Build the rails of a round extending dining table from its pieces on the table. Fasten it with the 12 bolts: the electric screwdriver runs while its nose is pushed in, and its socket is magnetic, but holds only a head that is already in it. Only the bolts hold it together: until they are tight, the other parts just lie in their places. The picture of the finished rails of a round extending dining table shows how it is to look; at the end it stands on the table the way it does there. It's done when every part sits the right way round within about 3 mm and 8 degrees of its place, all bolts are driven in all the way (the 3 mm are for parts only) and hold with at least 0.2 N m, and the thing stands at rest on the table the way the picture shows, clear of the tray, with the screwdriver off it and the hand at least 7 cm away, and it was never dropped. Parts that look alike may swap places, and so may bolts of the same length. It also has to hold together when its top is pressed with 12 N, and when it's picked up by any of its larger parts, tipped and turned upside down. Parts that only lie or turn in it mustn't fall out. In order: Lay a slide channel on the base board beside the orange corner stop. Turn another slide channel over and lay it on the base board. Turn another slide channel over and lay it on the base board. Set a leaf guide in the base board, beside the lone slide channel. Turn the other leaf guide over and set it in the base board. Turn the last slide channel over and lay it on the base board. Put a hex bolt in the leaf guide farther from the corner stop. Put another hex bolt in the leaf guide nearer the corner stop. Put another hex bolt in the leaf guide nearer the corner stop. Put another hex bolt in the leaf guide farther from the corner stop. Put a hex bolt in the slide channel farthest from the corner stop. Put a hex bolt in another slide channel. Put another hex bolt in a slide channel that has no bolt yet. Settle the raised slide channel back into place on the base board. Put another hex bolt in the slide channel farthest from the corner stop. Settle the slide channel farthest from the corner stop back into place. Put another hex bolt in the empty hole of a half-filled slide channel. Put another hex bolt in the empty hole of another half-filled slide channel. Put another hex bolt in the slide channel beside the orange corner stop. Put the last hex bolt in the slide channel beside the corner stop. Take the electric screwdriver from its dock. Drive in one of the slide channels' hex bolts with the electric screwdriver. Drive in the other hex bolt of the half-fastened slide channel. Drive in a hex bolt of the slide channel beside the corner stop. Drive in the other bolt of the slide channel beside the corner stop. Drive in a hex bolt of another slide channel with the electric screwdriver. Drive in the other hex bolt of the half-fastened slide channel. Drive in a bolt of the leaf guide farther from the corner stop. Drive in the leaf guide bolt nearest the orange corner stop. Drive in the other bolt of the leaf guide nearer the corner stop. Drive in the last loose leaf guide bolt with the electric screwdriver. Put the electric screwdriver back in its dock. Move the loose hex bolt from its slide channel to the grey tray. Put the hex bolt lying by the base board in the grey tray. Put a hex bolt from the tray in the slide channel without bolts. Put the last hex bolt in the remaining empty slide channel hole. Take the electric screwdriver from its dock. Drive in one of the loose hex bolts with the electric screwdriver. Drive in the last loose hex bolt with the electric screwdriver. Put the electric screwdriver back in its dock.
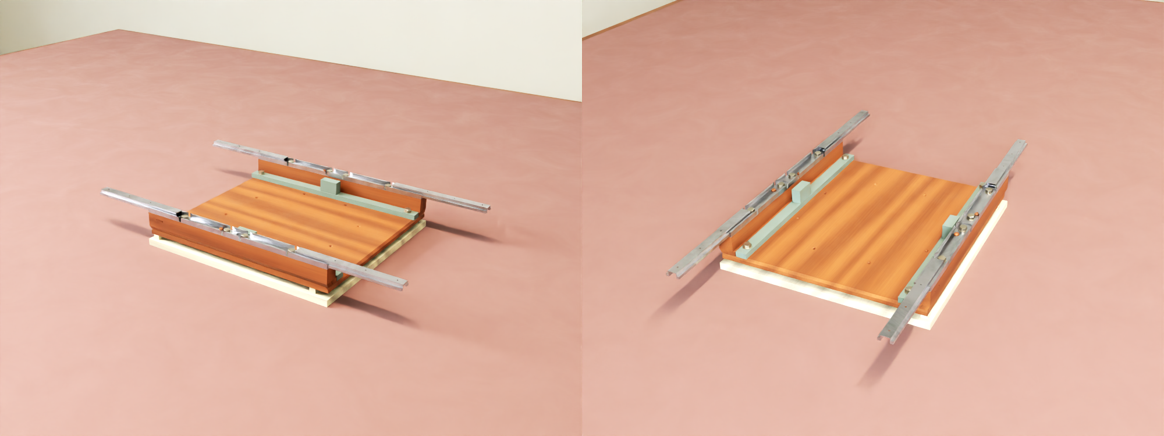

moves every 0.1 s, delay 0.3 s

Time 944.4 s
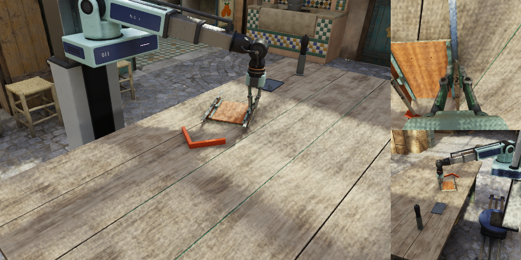C530 R559642551500600502594501467011e537580557

hold
hold
hold
hold
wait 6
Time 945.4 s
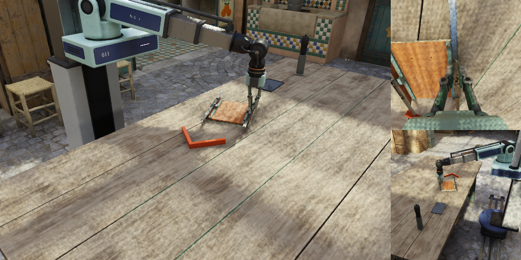C530 R559642551500600502594501467011e537580557

hold
hold
hold
hold
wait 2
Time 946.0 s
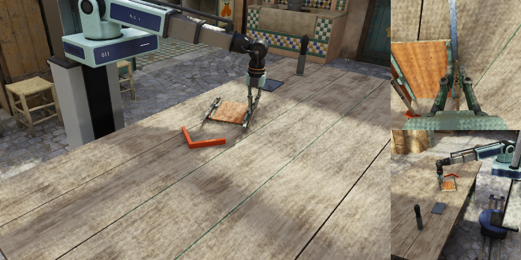C530 R559642551500600502594501467011e537580557

hold
hold
hold
hold
hold
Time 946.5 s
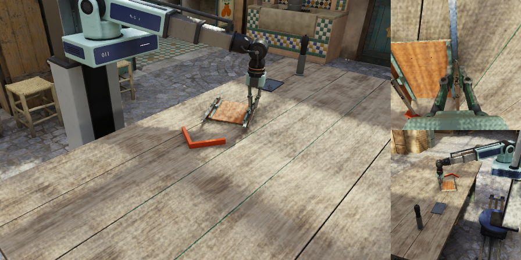C530 R559642551500600502594501467011e537580557

hold
hold
hold
hold
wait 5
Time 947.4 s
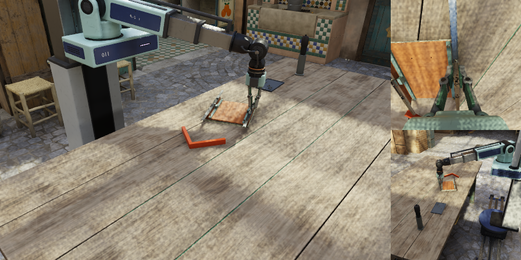C530 R559642551500600502594501467011e537580557

hold
hold
hold
hold
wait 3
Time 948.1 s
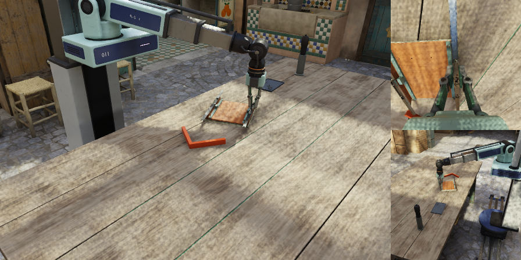C530 R559642551500600502594501467011e537580557

hold
hold
hold
hold
hold
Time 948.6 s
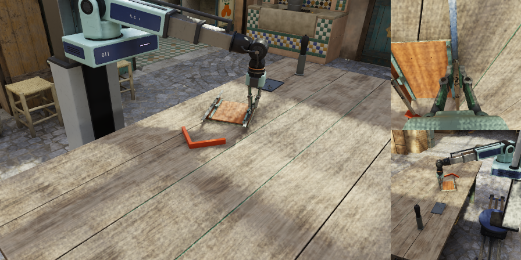C530 R559642551500600502594501467011e537580557

hold
hold
hold
hold
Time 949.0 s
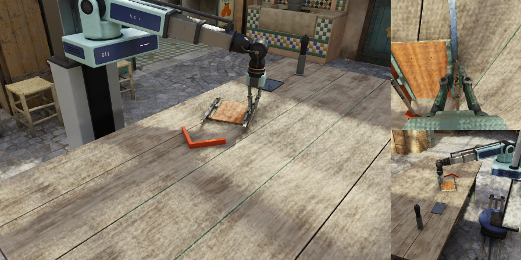C530 R559642551500600502594501467011e537580557

hold
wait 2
R500501500499500500500
hold
hold
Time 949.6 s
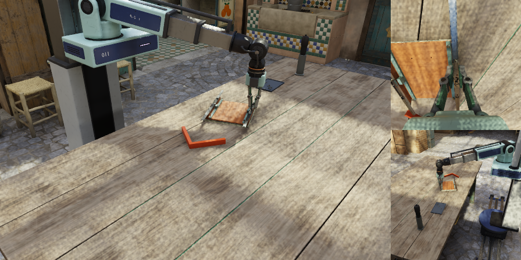C530 R559642551500600502594501467011e537580557

R500501500499500501500
hold
hold
hold
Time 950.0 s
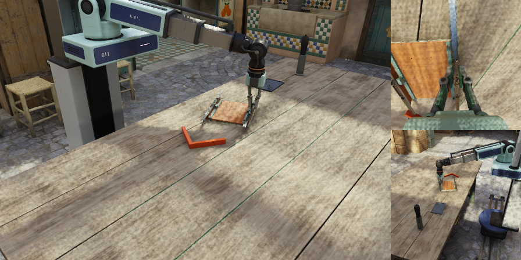C530 R559642551500600501594500467011e537580557

hold
hold
hold
hold
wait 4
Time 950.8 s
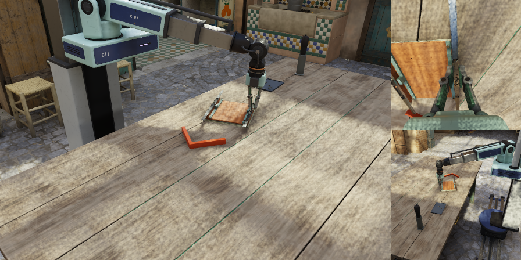C530 R560642551499600500594501467011e537580557

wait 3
R500501500500499500515
R500501500500499500510
hold
hold
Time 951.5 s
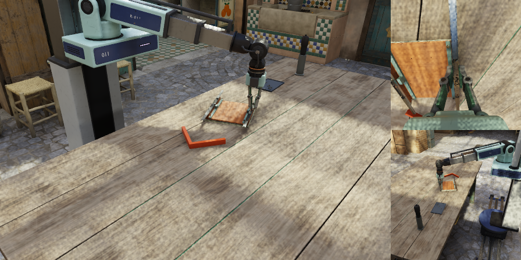C530 R560642551499600500594501467011e537580557

hold
hold
hold
hold
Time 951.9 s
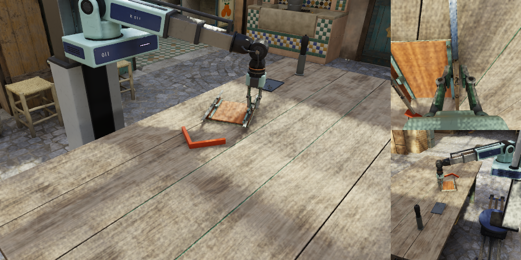C530 R559642551499600500595501468021e537580557

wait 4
R500499500
R500495500
R500492499
R499489498
R498490495
R497493491500501499500
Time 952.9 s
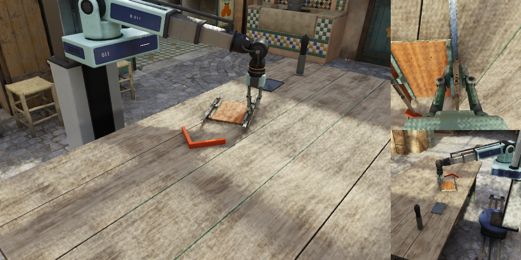C530 R560641551499600500595501468021e537580557

R496496487501501499500
R496499486
R496499488501500499500
R497500493
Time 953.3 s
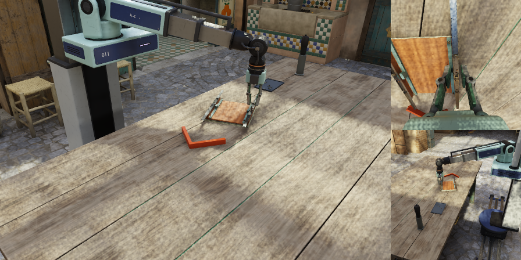C530 R559638548500600500595500467021e536577555

R498500496
hold
hold
hold
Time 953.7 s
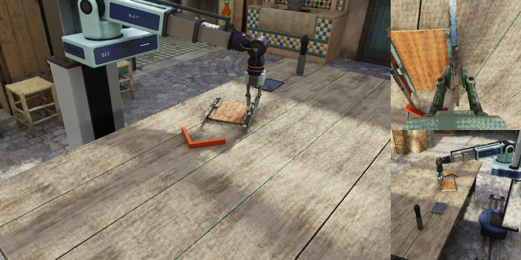C530 R558638545501600501595500467021e534577552

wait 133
R500500500500500500489
R500500500500502500500
R501500500501504500500
R501501500501505500500
R501501499501506500500
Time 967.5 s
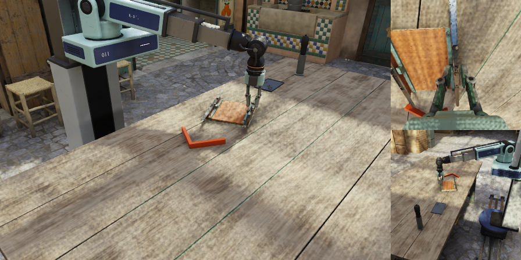C530 R558638545501600501594500467014e534577552

R500501499501506500500
R500501499501506500500
R500501500501506500500
R500500500500506499500
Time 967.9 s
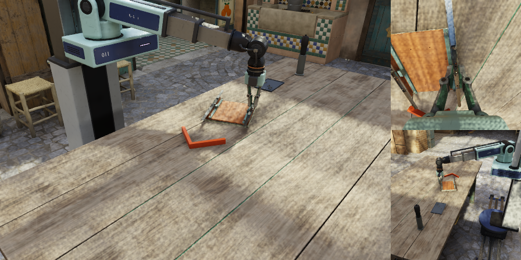C530 R558638545501600502592500462010e535577552

R500500500500506499500
R500500499500506499500
R501501499501506500500
R501501499501507500500
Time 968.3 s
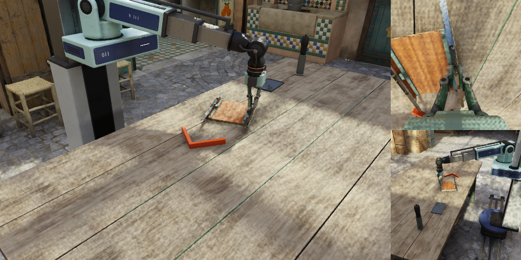C530 R558638545501600503590500456010e535577551

R501501500501507500500
R500501500501506500500
R500501500501506499500
R500501500500505499500
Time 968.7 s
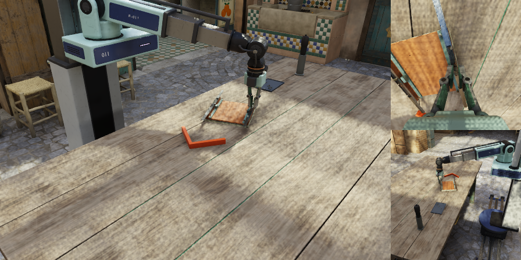C530 R558639544502600503586500449010e534577551

hold
R500500500500502500500
hold
hold
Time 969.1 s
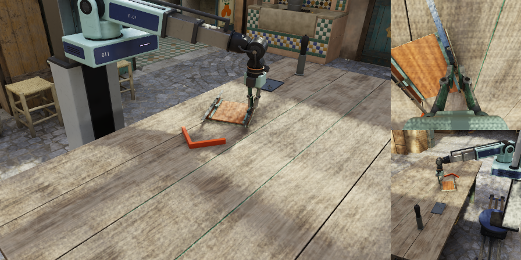C530 R558639544503600504583500444010e534577550

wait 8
R500502500
R500503500
R500505500
R500504500
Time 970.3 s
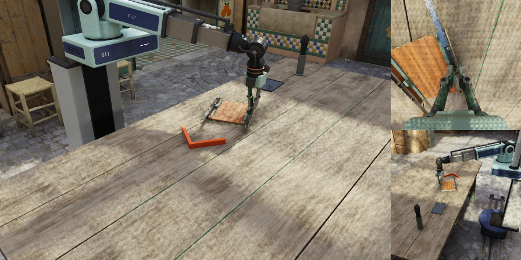C530 R558639544503600504582500443010e534578550

R500503500
hold
hold
hold
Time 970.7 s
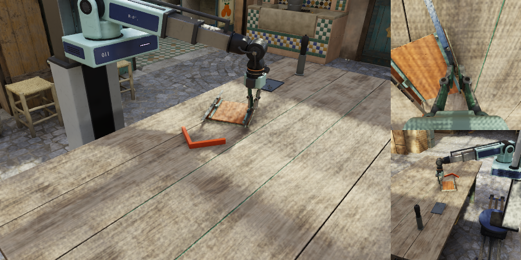C530 R558640544503600504582500443010e534579550

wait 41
R500500500502500499500
R500500500503500498500
hold
hold
hold
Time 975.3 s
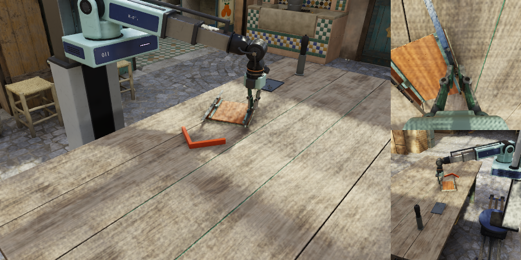C530 R558640544503600505582500443010e534579550

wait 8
R500500500500500500497
R500500500500500500504
hold
hold
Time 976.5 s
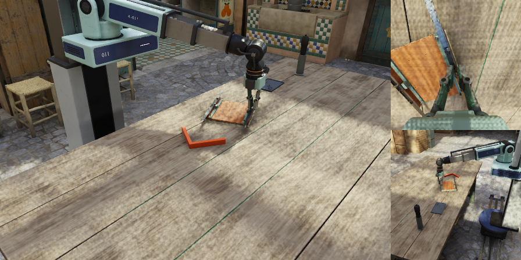C530 R558640544505600507582500443010e533579549

hold
hold
hold
hold
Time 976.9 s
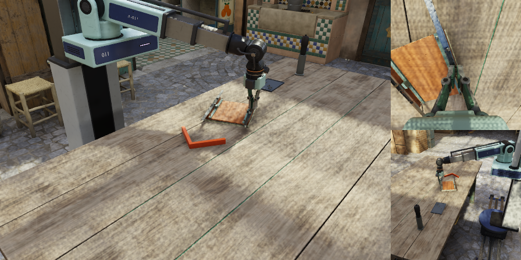C530 R558640544505600507582500443004e533579549

hold
hold
hold
hold
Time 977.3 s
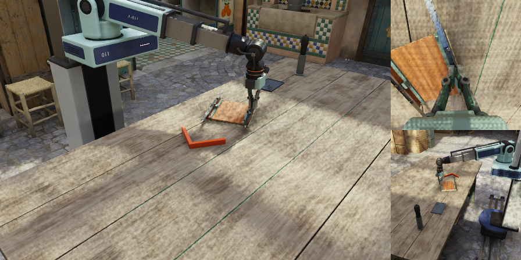C530 R558640544505600507582500443004e533579549

hold
hold
hold
hold
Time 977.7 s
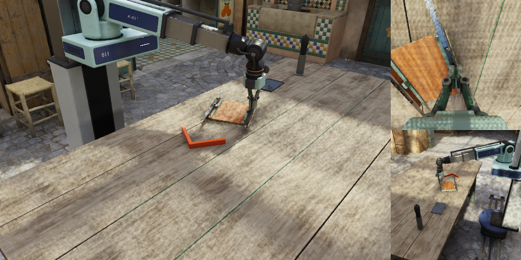C530 R558640544505600507582500443002e533579549

hold
hold
hold
hold
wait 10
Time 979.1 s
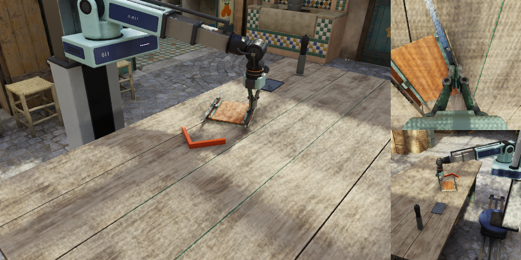C530 R558640544505600507582500443001e533579549

hold
hold
hold
hold
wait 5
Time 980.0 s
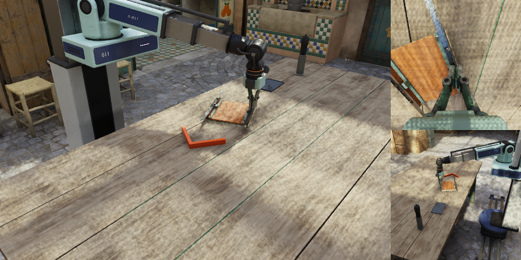C530 R558640544505600507582500443001e533579549

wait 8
R501501501
hold
hold
hold
hold
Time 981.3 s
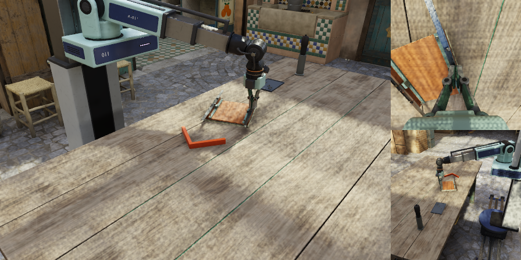C530 R558640544504600507582500443001e533579549

R500500501
R500499501
hold
R500499500
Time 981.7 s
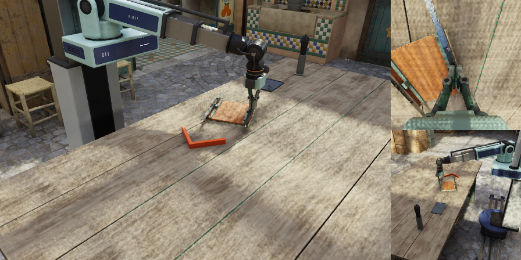C530 R558640544504600506582500443001e533579549

hold
R500500500
hold
hold
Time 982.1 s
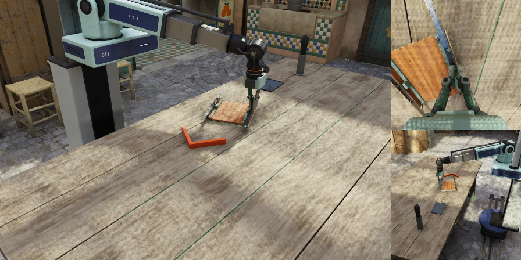C530 R558640545505600507582500443004e533578549

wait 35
R500498500
R500496500500500500516
R500494500
R500493500
hold
hold
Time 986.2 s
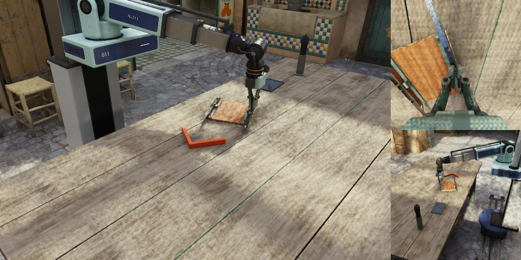C530 R558639545505600507582500443005e533578549

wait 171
R500499500
R500493503
R501484506502501499490
R506482520506503496500
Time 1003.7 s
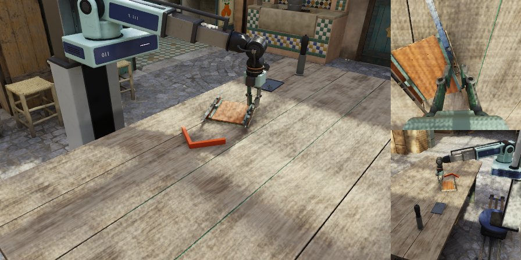C530 R558638545505600507582500443020e533577549

R512487536511505492500
R517495551515506488500
R519499559517507487500
R519500561517507486500
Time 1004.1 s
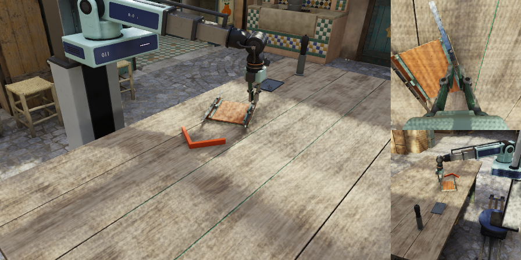C530 R559633548507599510581500441010e533573550

R520499562517508485500
R520499562517508484500
R520498562517508484500
R520498562517508484500
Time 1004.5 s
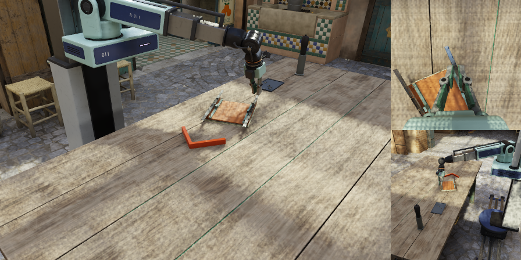C530 R565633567522594526576500435010e530574558

R520498562517508483500
R520498562517508483500
R520498562516508482500
R520498561515508482500
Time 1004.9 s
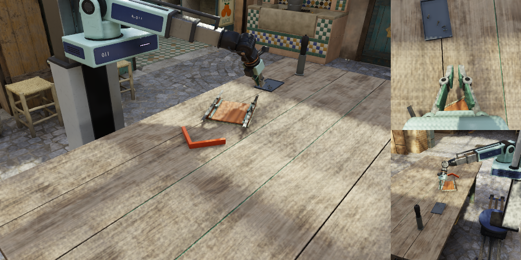C530 R572632587541582540570500428010e526579568

R519499560515508482500
R519500560514508481500
R519501560514507481500
R517509555512507483500
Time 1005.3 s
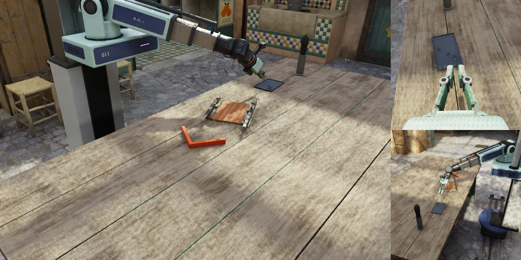C530 R579631610561562549562500422010e521589585

R515519547511506485500
R511529533508505489500
R507533520505503493500
R503530510
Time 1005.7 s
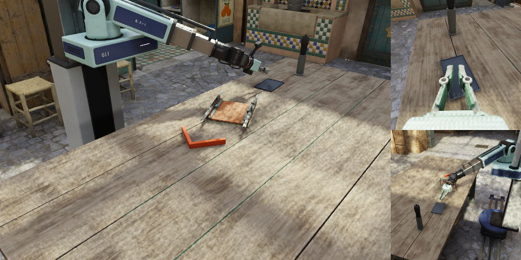C530 R585632626574544551557500418010e520597596

R501524504
R500516502
hold
hold
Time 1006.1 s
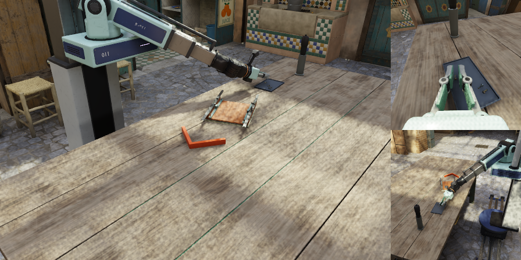C530 R587643633579534550553500415010e520612604

hold
hold
hold
hold
hold
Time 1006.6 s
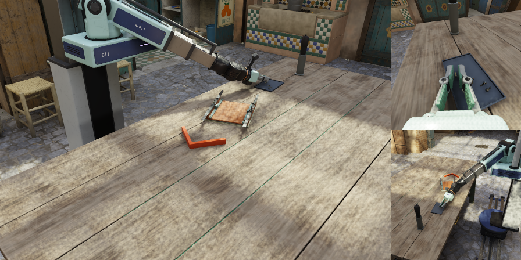C530 R587645633579535550554500416010e520614604

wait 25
R500501500
R499503500500499499500
R499505500500498499500
R499507500
R500506500
R500504500500499500500
hold
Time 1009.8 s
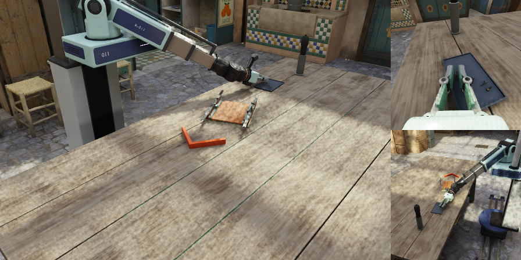C530 R587647633579534552555500416010e521616603

hold
hold
hold
hold
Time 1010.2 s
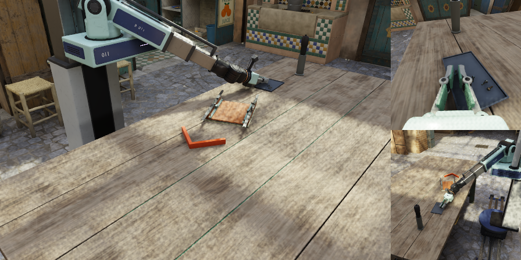C530 R587647633578534552556500417010e521616603

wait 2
R501500499
R502500497
R503500496
R503500495
R503500497
hold
R501500500500499500500
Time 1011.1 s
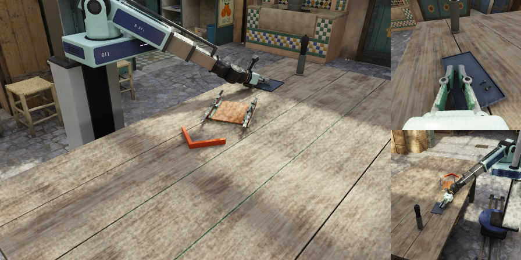C530 R588647632578534552556500417010e522617602

R500500500500498500500
R500500500500497500500
R500500500500496500500
R499500500500496500500
